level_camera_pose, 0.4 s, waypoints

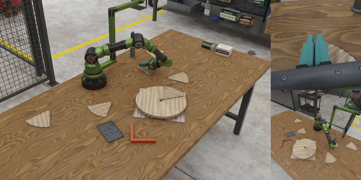R 57 1038 1838, -83 34 43, 46 0 89, 6. Camera 1079, 1 57 82, 100 -2 0
R514760709417534543546500589006

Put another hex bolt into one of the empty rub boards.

R515762710417534544546499589004
